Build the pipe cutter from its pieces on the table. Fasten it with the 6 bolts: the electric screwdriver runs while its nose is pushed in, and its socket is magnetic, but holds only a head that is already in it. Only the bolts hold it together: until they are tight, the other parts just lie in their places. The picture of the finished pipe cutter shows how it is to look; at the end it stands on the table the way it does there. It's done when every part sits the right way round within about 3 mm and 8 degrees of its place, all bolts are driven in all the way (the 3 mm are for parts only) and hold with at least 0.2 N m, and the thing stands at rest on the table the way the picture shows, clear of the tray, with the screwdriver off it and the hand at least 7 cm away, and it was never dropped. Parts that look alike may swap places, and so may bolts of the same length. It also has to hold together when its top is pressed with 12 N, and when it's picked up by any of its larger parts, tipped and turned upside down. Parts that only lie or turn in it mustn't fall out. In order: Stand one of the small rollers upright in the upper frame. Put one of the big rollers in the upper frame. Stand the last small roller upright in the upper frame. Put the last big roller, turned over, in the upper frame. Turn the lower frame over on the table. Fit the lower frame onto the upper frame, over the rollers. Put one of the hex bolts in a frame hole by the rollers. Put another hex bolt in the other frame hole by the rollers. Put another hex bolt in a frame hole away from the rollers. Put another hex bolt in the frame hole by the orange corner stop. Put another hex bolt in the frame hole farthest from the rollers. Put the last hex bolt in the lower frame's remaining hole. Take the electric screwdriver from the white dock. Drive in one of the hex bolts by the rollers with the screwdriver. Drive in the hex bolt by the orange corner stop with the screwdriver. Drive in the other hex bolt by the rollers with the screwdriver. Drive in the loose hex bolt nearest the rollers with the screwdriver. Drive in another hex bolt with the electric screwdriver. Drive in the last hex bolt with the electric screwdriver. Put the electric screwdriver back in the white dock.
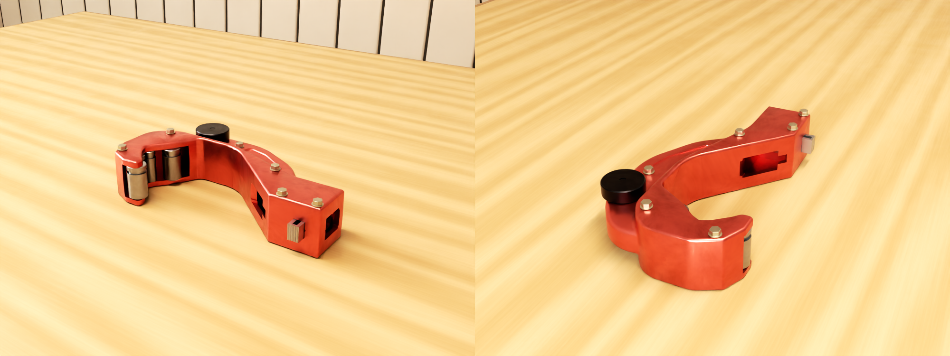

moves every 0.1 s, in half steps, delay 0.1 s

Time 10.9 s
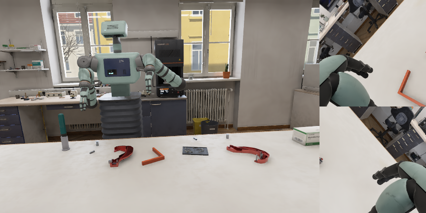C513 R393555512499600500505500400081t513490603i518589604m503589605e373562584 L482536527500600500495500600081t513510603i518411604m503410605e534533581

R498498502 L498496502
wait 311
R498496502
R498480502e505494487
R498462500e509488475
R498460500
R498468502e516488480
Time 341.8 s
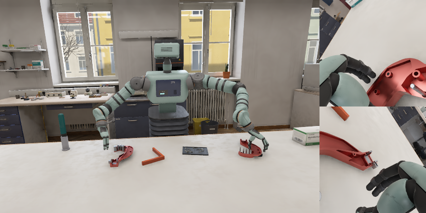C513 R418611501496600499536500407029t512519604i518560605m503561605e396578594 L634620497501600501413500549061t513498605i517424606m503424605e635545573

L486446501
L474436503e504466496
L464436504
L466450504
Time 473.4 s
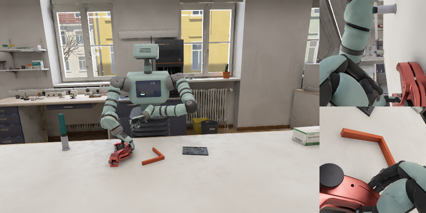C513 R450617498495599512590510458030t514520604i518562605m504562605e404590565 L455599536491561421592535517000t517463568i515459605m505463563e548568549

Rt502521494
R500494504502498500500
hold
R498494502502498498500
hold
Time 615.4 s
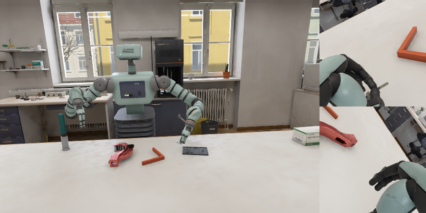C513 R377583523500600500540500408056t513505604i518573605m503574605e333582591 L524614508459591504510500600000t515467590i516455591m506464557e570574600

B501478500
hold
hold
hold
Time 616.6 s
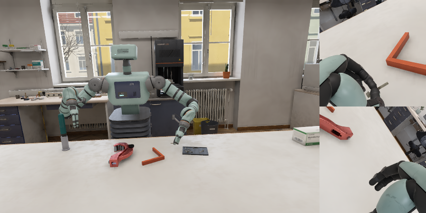C513 R371582522499600500540500408056t513505604i518573605m503574605e323581589 L517614507458591504510500600000t515467590i516455591m506464557e559574599

hold
hold
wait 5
Lt500498499
hold
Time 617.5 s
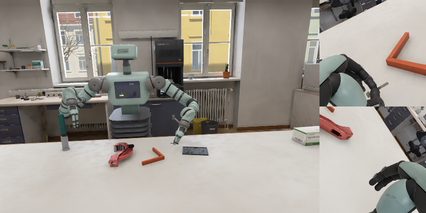C513 R371582522499600500540500408056t513505604i518573605m503574605e323581589 L517614507458591504510500600000t515467590i516455591m506464557e559574599

hold
hold
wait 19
Re510508497
Re529528493
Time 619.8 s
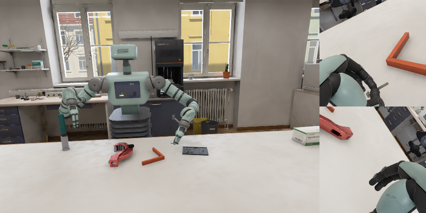C513 R371582522499600500540500408056t513505604i518573605m503574605e323581589 L517614507458591504510500600000t515467590i516455591m506464557e559574599

Re547542487
Re555544484
Re545532487
hold
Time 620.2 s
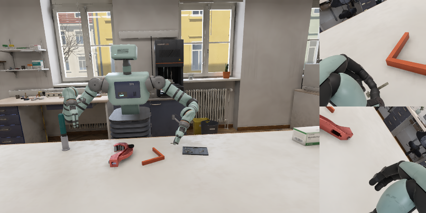C513 R371582522500600500540500408056t513505604i518573605m503574605e331589587 L517614507458591504510500600000t515467590i516455591m506464557e559574599

hold
hold
hold
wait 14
L498482502
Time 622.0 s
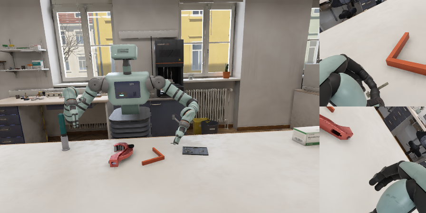C513 R371582522499600500540500408056t513505604i518573605m503574605e334591587 L517614507458591504510500600000t515467590i516455591m506464557e559574599

L498464502
L490460501498504496500
L478466502497510490500
L468476502496514484500
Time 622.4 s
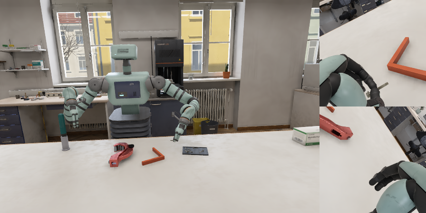C513 R371582522499600500540500408056t513505604i518573605m503574605e334591587 L516608507460591504511500599000t515467590i516455591m506464557e561571598

L464486500494516483500
L464490502494518483500
L464492502494518483500
L464494502492516483500
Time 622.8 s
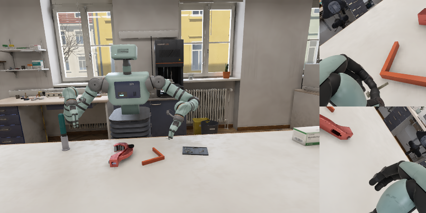C513 R371582522499600500540500408056t513505604i518573605m503574605e334591587 L509605507472596505523502597000t515467590i516455591m506464557e560570593

L462494502492516483500
L462496502492518483500
L464498502490518483500
L464498504490516485500
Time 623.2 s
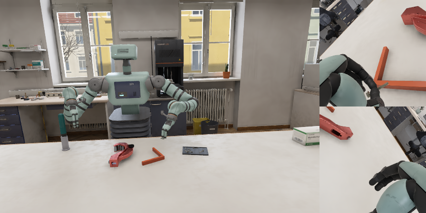C513 R371582522499600500540500408056t513505604i518573605m503574605e334591587 L502605507486599502535504593000t515467590i516455591m506464557e558571588

L464496504490518485500
L464496502490518485500
L462496500488516485500
L464496500488516485500
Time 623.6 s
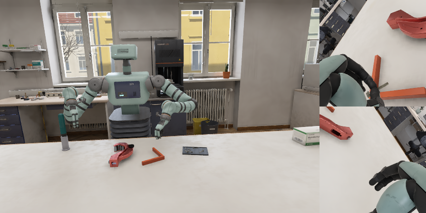C513 R370582522499600500540500408056t513505604i518573605m503574605e334591587 L494605507497600495548505588000t515467590i516455591m506464557e555572584

L464496500488518485500
L464496502488518485500
L462494502488516485500
L462496504486516485500e474518485
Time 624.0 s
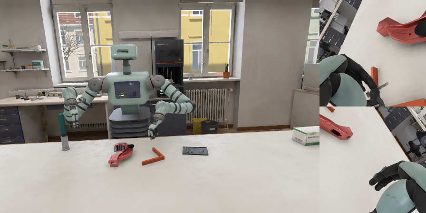C513 R370582522499600500540500408056t513505604i518573605m503574605e334591587 L486605507508599486560507580000t515467590i516455591m506464557e551574580

L460496506485516488500
L460498506485516488500
L460498504487516487500
L460496504487518487500
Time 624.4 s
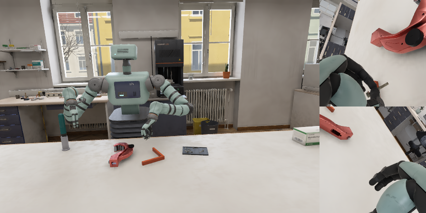C513 R370582522499600500540500408056t513505604i518573605m503574605e334591587 L478605507516595474570508571000t515467590i516455591m506464557e546578577

L460496504485518488500
L462498506485516488500
L463500510485516490500
L463500510483516490500
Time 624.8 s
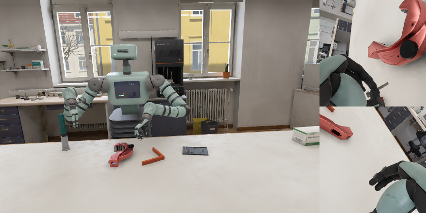C513 R370582522499600500540500408056t513505604i518573605m503574605e334591587 L469604507521590461579508561000t515467590i516455591m506464557e541580574

L463500510483516490500t499498499
L463500510483516490500
L463500508483516490500
L463498510483516490500
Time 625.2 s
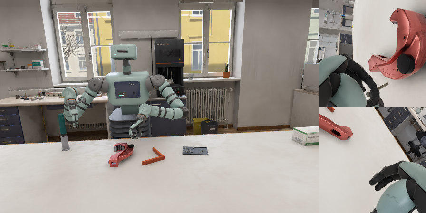C513 R370582522499600500540500408056t513505604i518573605m503574605e334591587 L461605508522582448586508550000t514466590i516455591m506464557e537583573

L461498514483516490500
L463498514481516492500
L463496514481516492500
L463498514481516492500t501499499
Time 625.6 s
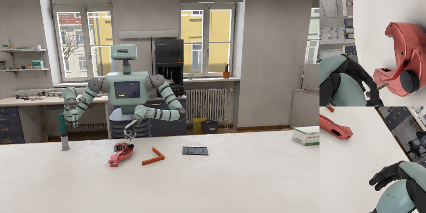C513 R370582522499600500540500408056t513505604i518573605m503574605e334591587 L453605510521573434592508538000t514466590i516455591m506464557e532585572

L464500516481516492500
L466498518481516492500
L468496520481514494500
L464492520481514494500t500498500
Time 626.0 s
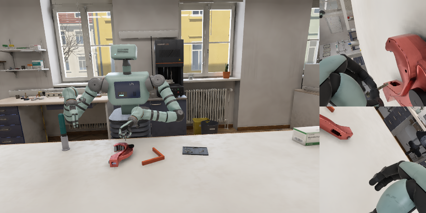C513 R370582522499600500540500408056t513505604i518573605m503574605e334591587 L444604513517561422597506525000t514467589i516455591m506464557e529587571

L462490520481516494500
L462490520481516494500e488498487
R502498502 L466490522481516496500
R522502496500492500500 L472494519481514496500
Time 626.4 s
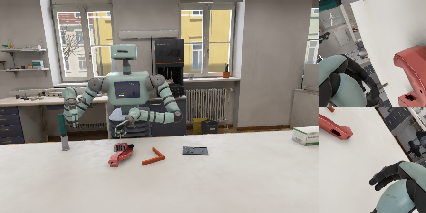C513 R370582522500600500540500408056t513505604i518573605m503574605e334591587 L436603517510548413599504514000t514466590i516455591m506464557e525589570

R545506487500482500500e531512472 L476504517485512496500
R568514476500474500500 L485514512492508497500
R585520466500466500500 L496518504
R585518468498464500500e564516457 L502512502
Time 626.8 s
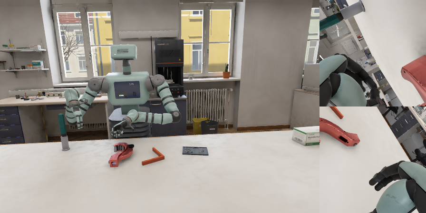C513 R379585519499600500550500414056t513505604i518573605m503574605e340593581 L430604520504539408600502505000t514466590i516455591m506464557e524589570

R578512477498464498500
R567510484498462498500e549506470
R557508488498462500500
R551508492500464500500
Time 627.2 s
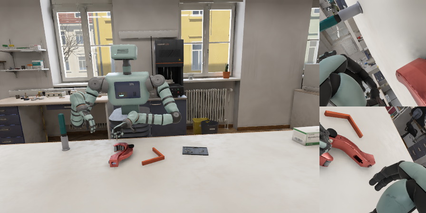C513 R396589513499600500573500431056t513505604i518573605m503574605e351595573 L430605520503538408600502504000t514466590i516455591m506464557e524590571

R548512495500464498500e536502480
R552512494500464498500
R556510494500464500500
R552508494498464500500e538494478
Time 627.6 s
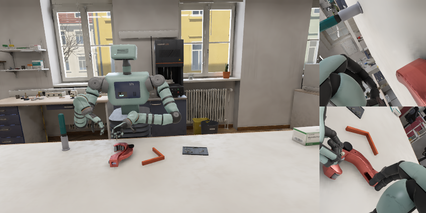C513 R407592511500600500589500454056t513505604i518573605m503574605e358594568 L430605520503539408600502504000t514466590i516455591m506464557e524590571

R546506497498464498500
R542506497500464498500 Lt501498499
R540508496500464500500
R538508496500464500500e532490476
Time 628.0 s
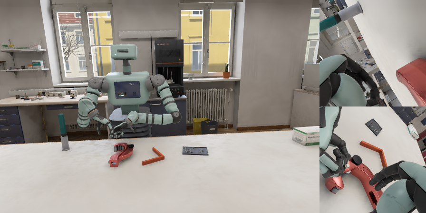C513 R418594510500600500598500480056t513505604i518573605m503574605e365592563 L430605520503539408600502504000t514466590i516455591m506464557e524590571

R536508498500464500500 Li500501500
R534510498498464500500
R532510496498464500500
R530510497500464498500 Li500502499
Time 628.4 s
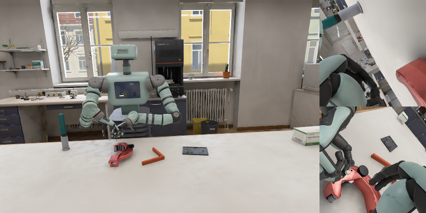C513 R426597508499600500600501508056t513505604i518573605m503574605e371589557 L430605519503539408600502504000t515466590i516455591m506464557e524590571

R526508495500464498500e513474472
R524508495500464500500
R523506493500464500500
R526510495498468500500e517470474
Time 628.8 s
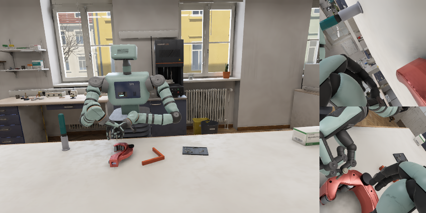C513 R432600507500600500593500536056t513505604i518573605m503574605e375584552 L430605520503539408600502504000t515466590i516455591m506464557e524590571

R524516495498472500500
R512518497500482500500
R504518500e506500497 Lt500498499
R500512500
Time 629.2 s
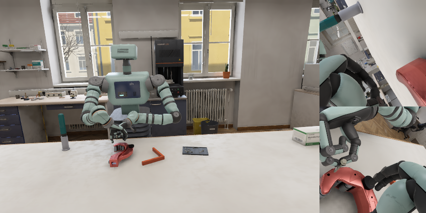C513 R436604506500600500584500554056t513505604i518573605m503574605e379579547 L430605520503539408600502504000t515466590i516455591m506464557e524590571

hold
hold
hold
hold
hold
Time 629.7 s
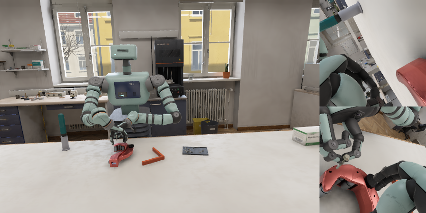C513 R436606505500600500584500554056t513505604i518573605m503574605e379580547 L430605520503539408600502504000t515466590i516455591m506464557e524590571

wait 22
L496502502
L492506503
L494510505
L498512504
L500510502
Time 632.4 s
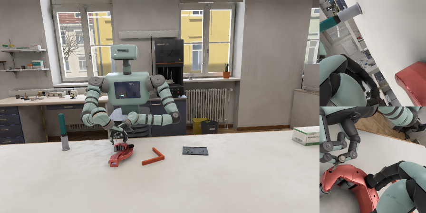C513 R436606505500600500584500554056t513505604i518573605m503574605e379580547 L429607520503538408600502504000t515466590i516455591m506464557e523591572

L500506502
L500502502
hold
hold
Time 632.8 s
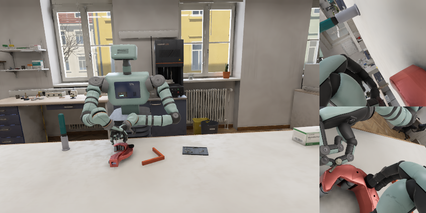C513 R436606505500600500584500554056t513505604i518573605m503574605e379580547 L429609520503539408600502504000t515466590i516455591m506464557e523591572

hold
hold
hold
hold
L500498502
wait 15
L498496500
hold
L500498504
L500500504
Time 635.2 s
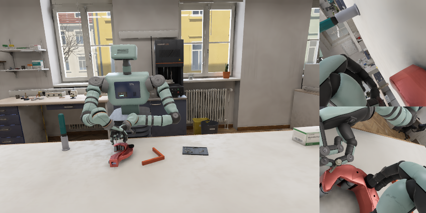C513 R436606505500600500584500554056t513505604i518573605m503574605e379580547 L429609520503538408600502504000t515466590i516455591m506464557e523591572

L502502504
L502502504
L502502502
L500502502
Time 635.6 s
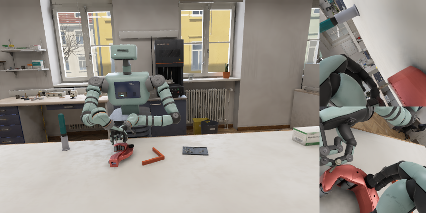C513 R436606505500600500584500554056t513505604i518573605m503574605e379580547 L430610520503539408600502504000t515466590i516455591m506464557e523592573

hold
L500500502
L500500504
L500500504
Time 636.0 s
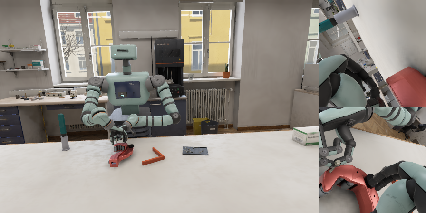C513 R436606505500600500584500554056t513505604i518573605m503574605e379580547 L430611520503538408600502504000t515466590i516455591m506464557e523592573

hold
hold
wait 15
L498498502
L498500504
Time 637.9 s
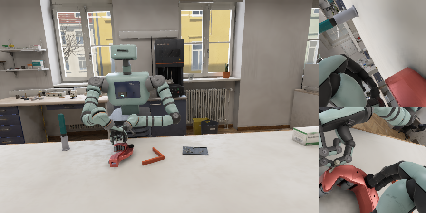C513 R436606505500600500584500554056t513505604i518573605m503574605e379580547 L430611521503539408600502504000t515466590i516455591m506464557e523592574

L498502504
hold
hold
Lt500499499i500501499
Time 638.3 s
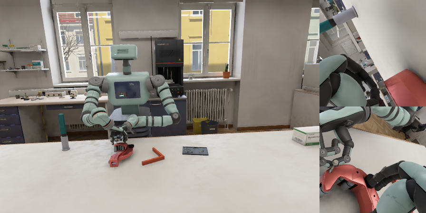C513 R436606505500600500584500554056t513505604i518573605m503574605e379580547 L430612521503539408600502504000t515466590i516455591m506464557e523592574

Lt500499500i500501500
Lt500501500i500499500
Lt500502500i500498500
hold
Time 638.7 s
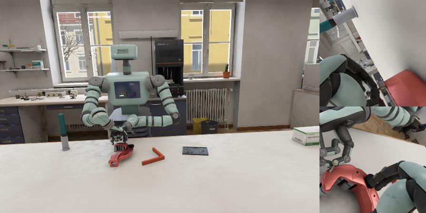C513 R436606505500600500584500554056t513505604i518573605m503574605e379580547 L430612521503539408600502504000t515466590i516455592m506464557e523592574

Li500498500m500500501
L500498502t500501500m500500502
L500502500m500500504
L500504500m500500504
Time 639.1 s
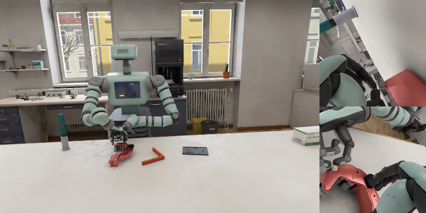C513 R436606505500600500584500554056t513505604i518573605m503574605e379580547 L430612521503539408600502504000t515468590i516452591m506464558e523592574

L500504502
L500502502t500506500i499495500
hold
hold
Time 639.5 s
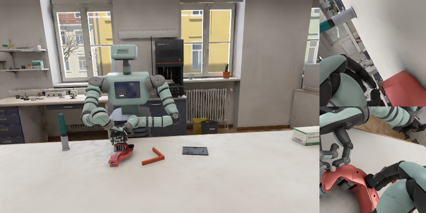C513 R436606505500600500584500554056t513505604i518573605m503574605e379580547 L430613521503539408600502504000t515469590i516451592m506464562e523593574

hold
Lt500501501
hold
L501496506
